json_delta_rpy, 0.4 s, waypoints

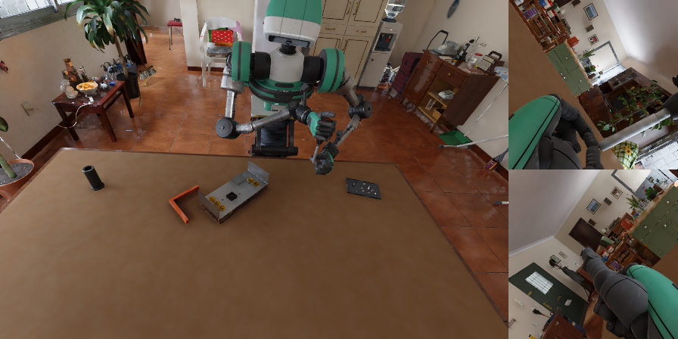R 464 167 1102, 41 91 8, 91 -41 9, 0, tips 66 94 79, 22 41 74, 5 35 64, -11 34 65, -29 45 73. L 450 106 918, 36 -91 19, -93 -37 0, 0, tips 18 -40 106, 19 -51 107, 7 -43 68, -10 -41 61, -22 -40 55. Base. Camera 1157 -175 1515, -74 5 -68, 1 100 7

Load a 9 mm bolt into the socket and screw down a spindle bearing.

{"right": {"position": {"x": -0.6, "y": -0.5, "z": -0.3}, "rotation": {"roll": -0.2, "pitch": 0.3, "yaw": -0.1}, "thumb": {"thumb_x": -2.1, "thumb_y": 1.0, "thumb_z": 0.3}, "index": {"index_x": 0.1, "index_y": 0.4, "index_z": -3.6}, "middle": {"middle_x": 0.0, "middle_y": 1.5, "middle_z": -3.2}, "ring": {"ring_x": 0.0, "ring_y": 1.1, "ring_z": -2.8}, "little": {"little_x": -0.1, "little_y": -0.2, "little_z": -1.3}}, "left": {"position": {"x": 0.4, "y": -0.6, "z": -5.4}, "thumb": {"thumb_x": 0.1, "thumb_y": -1.5, "thumb_z": -1.0}, "index": {"index_x": 0.2, "index_y": 1.2, "index_z": -0.2}, "middle": {"middle_x": 0.0, "middle_y": -0.1, "middle_z": 1.2}, "ring": {"ring_x": 0.0, "ring_y": -0.1, "ring_z": 1.8}, "little": {"little_x": 0.6, "little_y": 0.1, "little_z": 0.8}}, "base": {"forward": 0.0, "left": 0.1, "turn_left": 0.0}}
